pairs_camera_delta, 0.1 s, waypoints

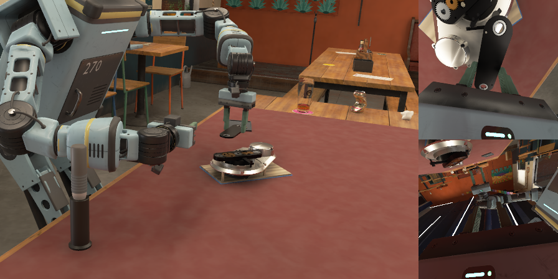R -62 -38 1299, 32 -25 91, -95 -15 29, 35. L 83 -39 1599, -6 95 29, -92 -17 34, 48. Base. Camera 532, 6 -96 -29

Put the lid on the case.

R: position x=+0 y=+1 z=+0 rotation rx=-0.2 ry=+0.1 rz=+0.0 | L: position x=+3 y=+12 z=-46 rotation rx=-1.4 ry=+14.1 rz=+4.1 grip=-10 | base forward=+0 left=+0 turn_left=+0.0
